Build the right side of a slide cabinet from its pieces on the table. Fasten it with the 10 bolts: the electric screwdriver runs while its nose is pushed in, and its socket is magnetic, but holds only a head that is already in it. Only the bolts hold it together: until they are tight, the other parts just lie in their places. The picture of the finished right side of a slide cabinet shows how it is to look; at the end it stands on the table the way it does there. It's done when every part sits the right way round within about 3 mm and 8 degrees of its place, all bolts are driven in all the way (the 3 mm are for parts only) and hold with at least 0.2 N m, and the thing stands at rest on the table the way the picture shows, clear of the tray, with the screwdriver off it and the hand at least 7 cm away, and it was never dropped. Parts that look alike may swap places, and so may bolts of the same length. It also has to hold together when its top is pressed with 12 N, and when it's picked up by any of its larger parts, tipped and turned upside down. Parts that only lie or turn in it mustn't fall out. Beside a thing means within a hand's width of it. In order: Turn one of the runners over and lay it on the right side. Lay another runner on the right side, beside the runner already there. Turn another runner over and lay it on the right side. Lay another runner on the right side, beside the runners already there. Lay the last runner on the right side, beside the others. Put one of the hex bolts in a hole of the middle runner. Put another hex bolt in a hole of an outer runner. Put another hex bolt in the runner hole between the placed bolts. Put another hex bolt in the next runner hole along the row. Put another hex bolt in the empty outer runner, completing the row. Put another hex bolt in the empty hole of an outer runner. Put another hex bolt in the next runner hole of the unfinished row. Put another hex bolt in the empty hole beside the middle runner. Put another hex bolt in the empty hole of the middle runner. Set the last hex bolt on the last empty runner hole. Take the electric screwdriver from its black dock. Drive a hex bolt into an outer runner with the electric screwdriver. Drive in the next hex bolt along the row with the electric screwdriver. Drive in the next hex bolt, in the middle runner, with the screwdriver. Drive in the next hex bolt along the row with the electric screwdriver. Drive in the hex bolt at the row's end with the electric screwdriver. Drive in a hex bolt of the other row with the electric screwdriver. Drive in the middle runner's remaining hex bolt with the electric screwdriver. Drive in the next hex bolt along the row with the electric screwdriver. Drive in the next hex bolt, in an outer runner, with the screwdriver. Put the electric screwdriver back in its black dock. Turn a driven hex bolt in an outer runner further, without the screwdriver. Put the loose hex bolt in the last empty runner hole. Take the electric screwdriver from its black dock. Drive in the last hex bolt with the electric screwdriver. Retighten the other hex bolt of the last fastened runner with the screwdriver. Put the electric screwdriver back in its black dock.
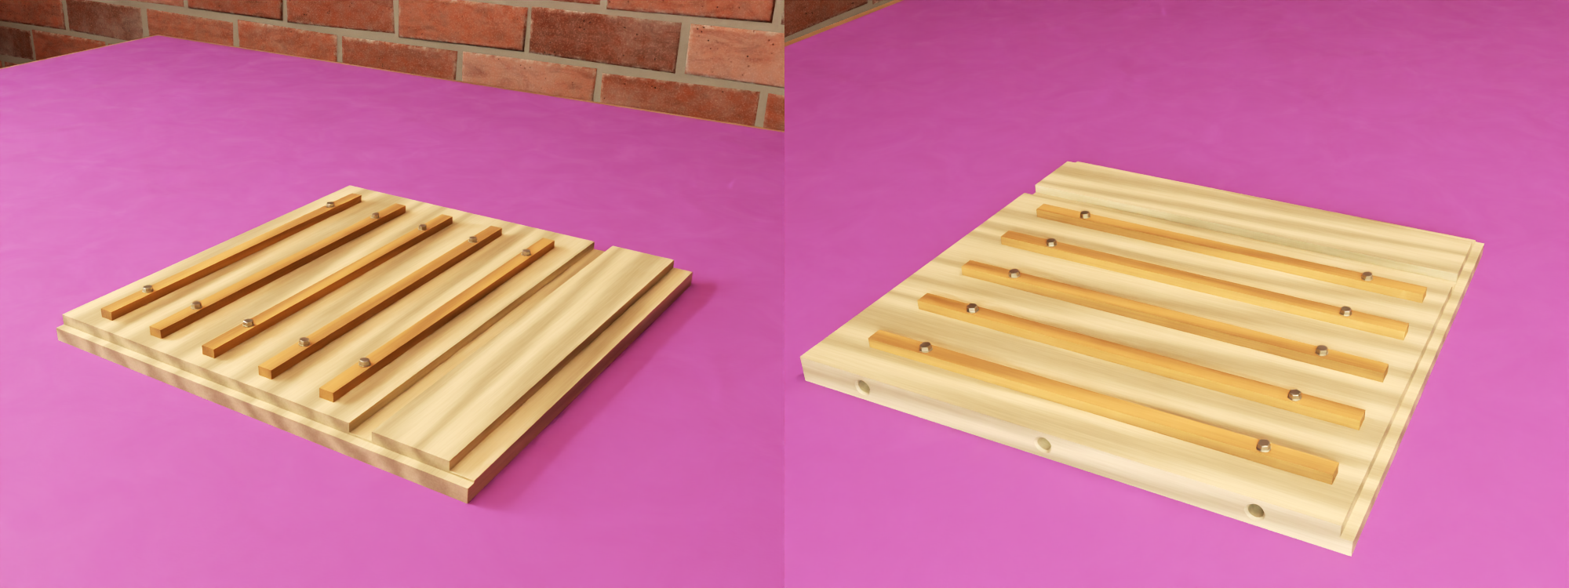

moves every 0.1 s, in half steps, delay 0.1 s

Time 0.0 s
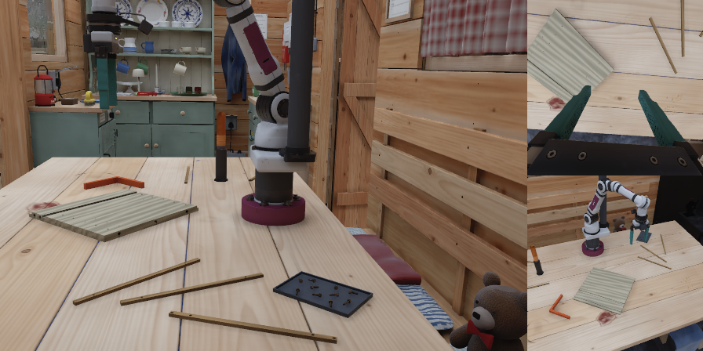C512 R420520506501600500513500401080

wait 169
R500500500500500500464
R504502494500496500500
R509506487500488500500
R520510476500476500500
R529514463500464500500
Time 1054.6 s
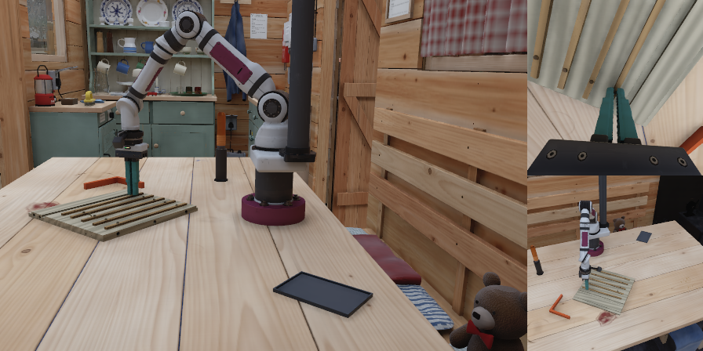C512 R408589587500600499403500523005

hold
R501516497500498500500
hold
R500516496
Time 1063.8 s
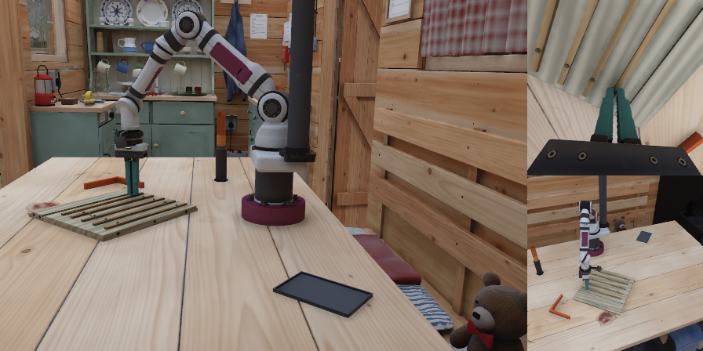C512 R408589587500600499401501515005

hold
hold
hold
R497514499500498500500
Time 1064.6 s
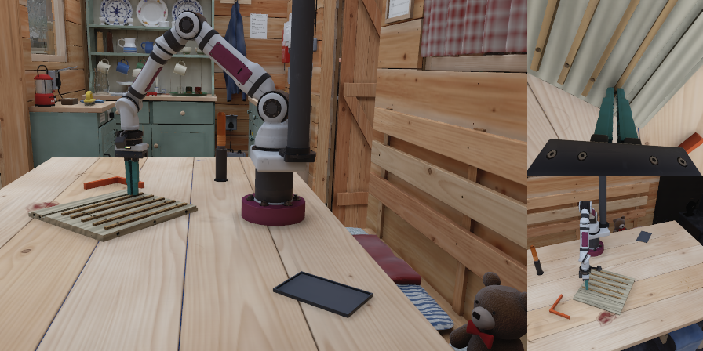C512 R408589587501600499401501514005

R497516499501498502500
hold
hold
hold
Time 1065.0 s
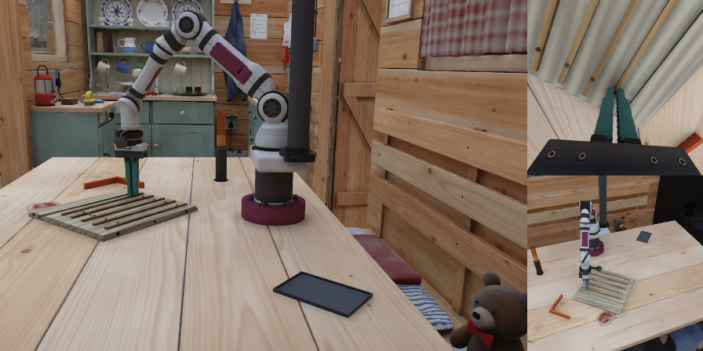C512 R408589587501600499401501514005

hold
hold
hold
hold
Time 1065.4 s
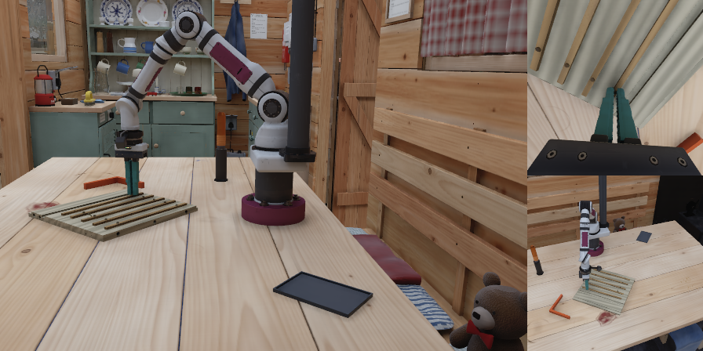C512 R408589587501600499401501514005

hold
R497516499498498501500
hold
hold
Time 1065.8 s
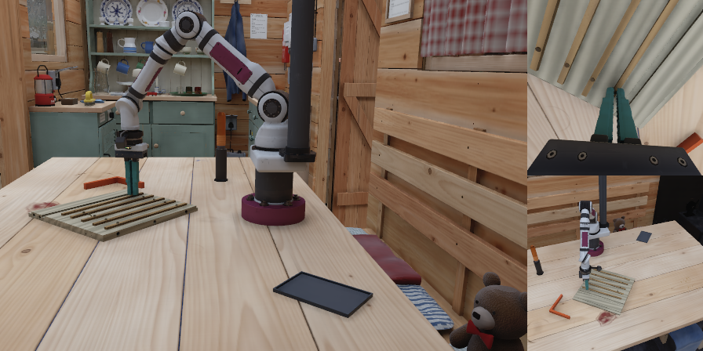C512 R408589587501600499401501513005

hold
R497516499501498502500
hold
hold
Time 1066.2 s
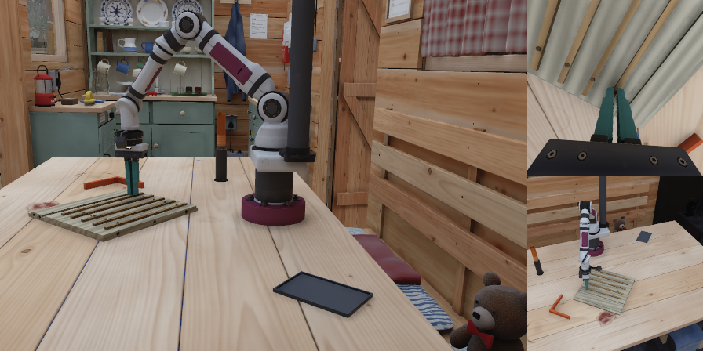C512 R408589587501600499401501513005

hold
hold
hold
hold
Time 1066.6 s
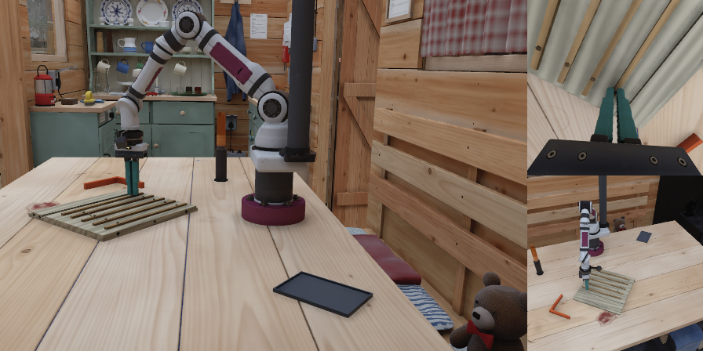C512 R408589587501600499401501513005

hold
hold
hold
hold
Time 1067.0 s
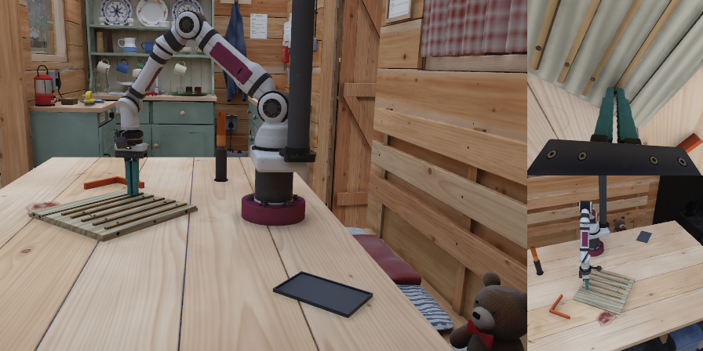C512 R408589587501600499401501512005

hold
hold
hold
hold
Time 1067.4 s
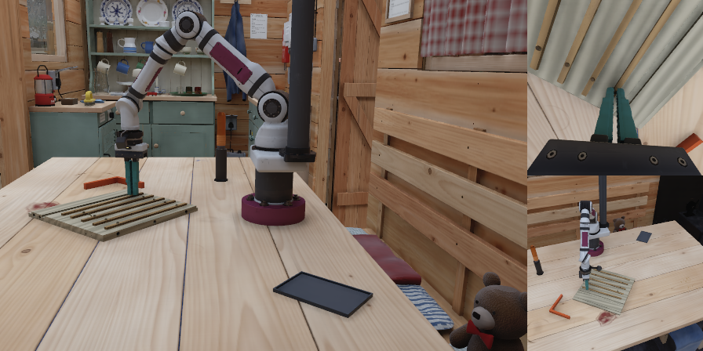C512 R408589587501600499401501512005

R499516498
R501516497
hold
R504516498
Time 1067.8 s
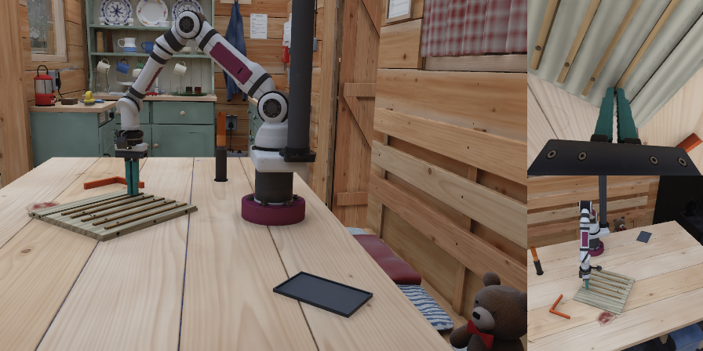C512 R408589587500600500401500512005

hold
hold
hold
hold
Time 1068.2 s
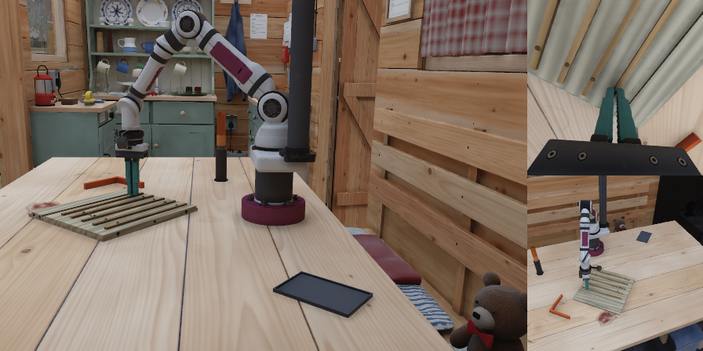C512 R408589587499600500401499512005

hold
R502516499
hold
hold
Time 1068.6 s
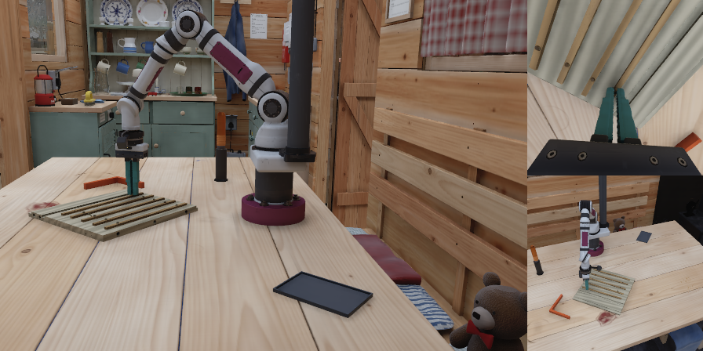C512 R408589587500600500401500512005

hold
hold
R502516499499498498500
hold
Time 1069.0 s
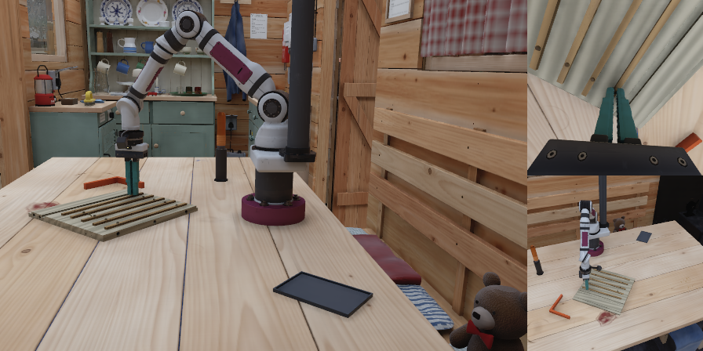C512 R408589587500600499401500512005

hold
hold
hold
hold
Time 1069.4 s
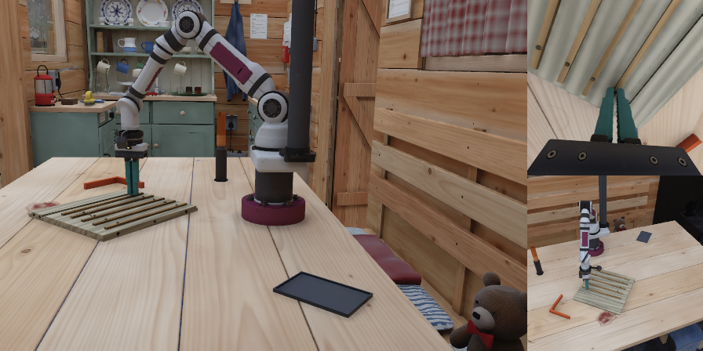C512 R408589587500600499401500512005

R502516499498498501500
hold
hold
hold
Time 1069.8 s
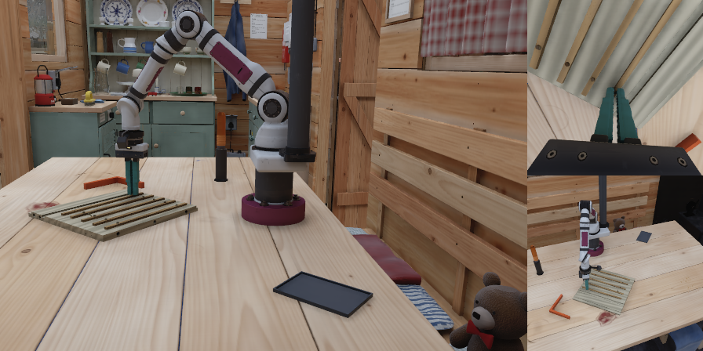C512 R408589587500600499401500511005

R502514499
hold
hold
hold
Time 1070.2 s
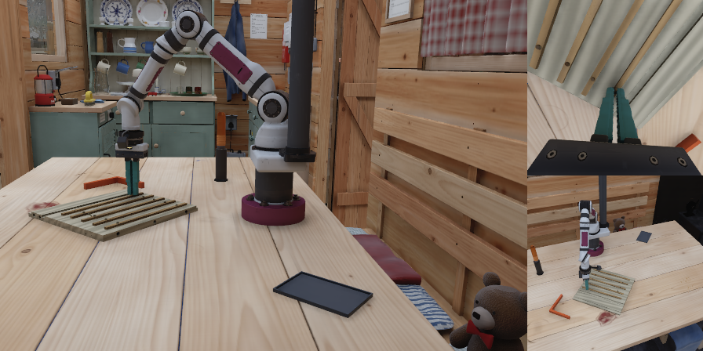C512 R408589587500600499401500511005

hold
hold
R503514501500498500500
hold
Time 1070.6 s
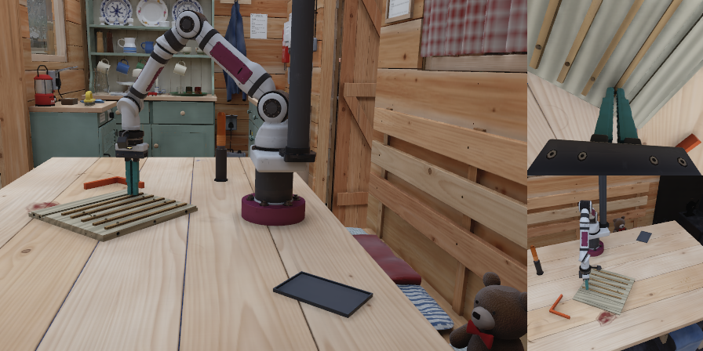C512 R408589587500600499401500511005

hold
R502514499
hold
hold
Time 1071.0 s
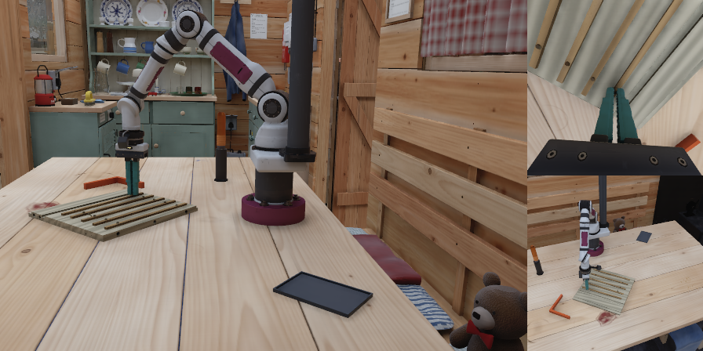C512 R408589587499600499401499510005

hold
R502516499499498498500
hold
hold
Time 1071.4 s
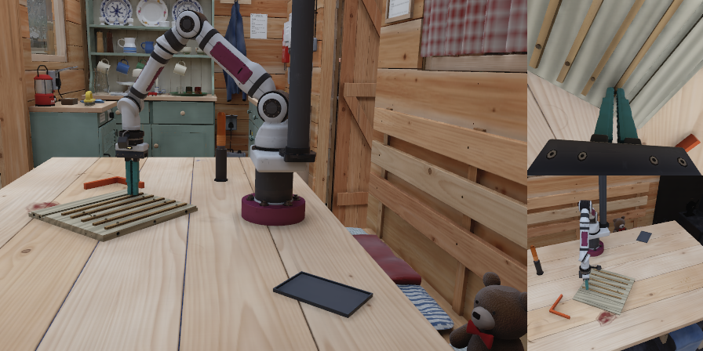C512 R408589587499600499401500510005

hold
hold
hold
hold
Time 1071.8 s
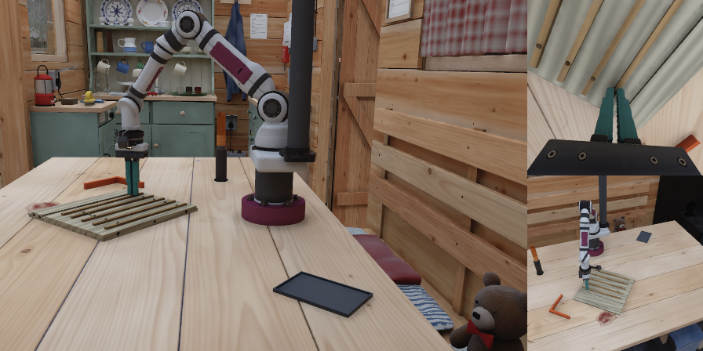C512 R408589587500600499400500510005

hold
R502516499500498500500
hold
hold
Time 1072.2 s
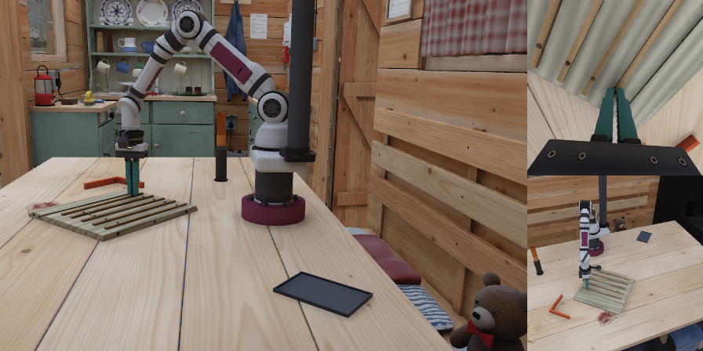C512 R408589587499600499400500510005

hold
hold
hold
hold
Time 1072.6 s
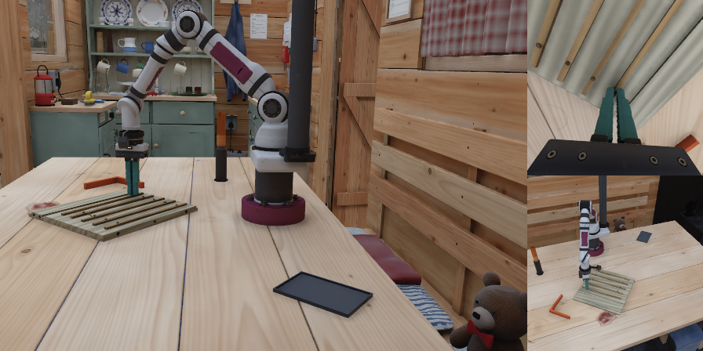C512 R408589587499600499400499509005

R504516498499498498500
hold
hold
hold
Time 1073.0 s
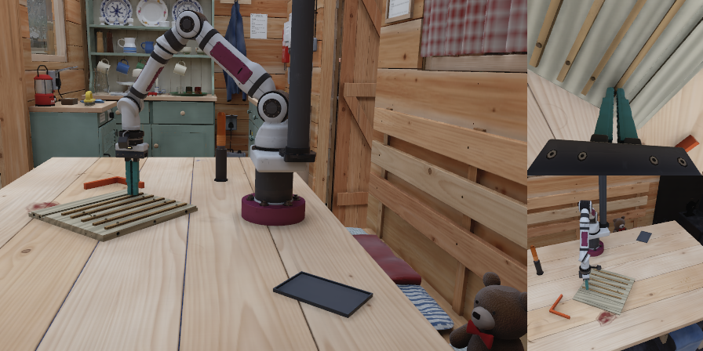C512 R408589587499600499400500509005

R502514499
hold
R504514498
R504514498500498500500
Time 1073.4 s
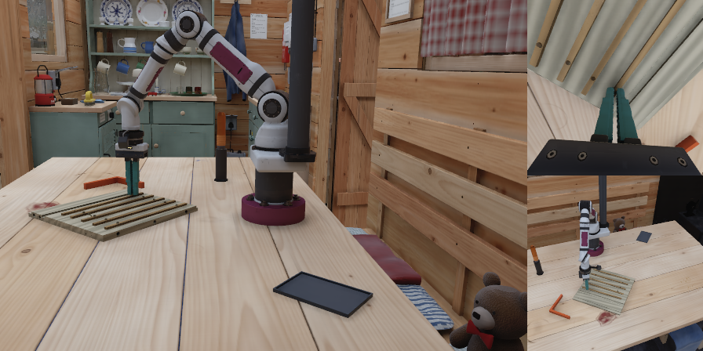C512 R408589587500600499400500509005

hold
R502514499
hold
hold
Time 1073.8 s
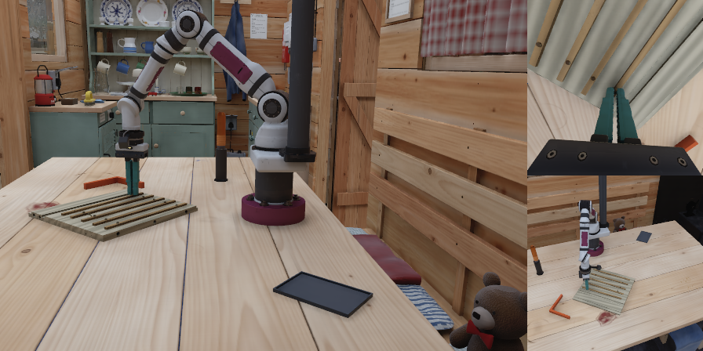C512 R408589587499600499400499508005

hold
hold
R502514499499498498500
hold
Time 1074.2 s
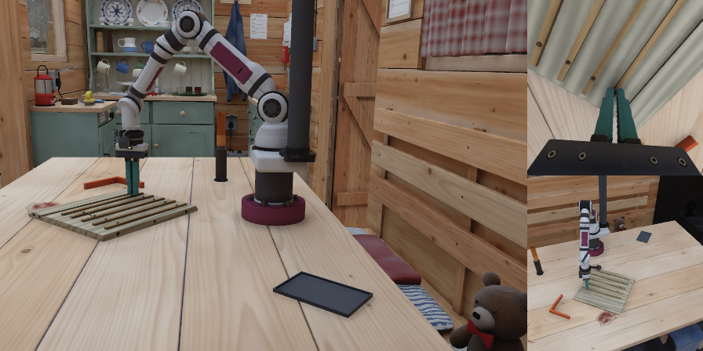C512 R408589587499600499400499508005

hold
hold
R503514501
hold
